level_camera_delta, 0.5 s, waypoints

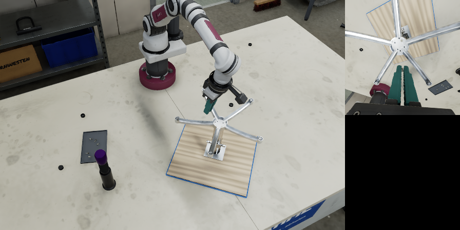R 120 791 718, -12 97 19, -70 5 -71, 5. Camera 1014, 0 75 66, 100 0 0

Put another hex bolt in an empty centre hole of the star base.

R539517485490536501495
